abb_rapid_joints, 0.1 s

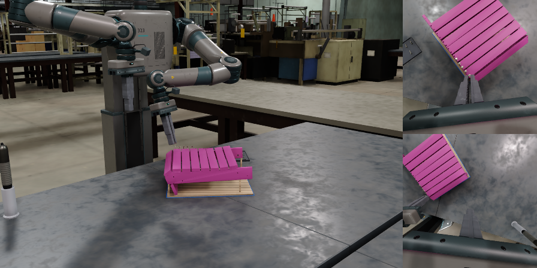R joints 116 64 -122 118 -84 77 40, 508 -381 312, 0 0 -100, 18 -98 0, 0. L joints 68 -5 -99 103 53 -98 131, 444 -144 131, 27 7 -96, 36 -93 3, 6. Torso joints 810. Base. Camera 1766 -1172 582, -72 65 -24, 67 74 -1
T_ROB_R: MoveAbsJ [116.1,64.0,-122.2,118.4,-84.2,77.3,40.2], vmax, fine, tool0;
T_ROB_R: g_MoveTo 0.0;
T_ROB_L: MoveAbsJ [67.8,-5.5,-98.9,103.1,53.4,-98.1,131.3], vmax, fine, tool0;
T_ROB_L: g_MoveTo 6.1;
Set_torso [810.5];
Set_base [0.0,0.0,0.0];

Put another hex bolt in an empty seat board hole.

T_ROB_R: g_MoveTo 0.4;
T_ROB_L: MoveAbsJ [67.5,-5.3,-99.2,103.1,53.0,-97.8,131.3], vmax, fine, tool0;
T_ROB_L: g_MoveTo 0.1;
Set_base [0.0,-0.1,0.0];
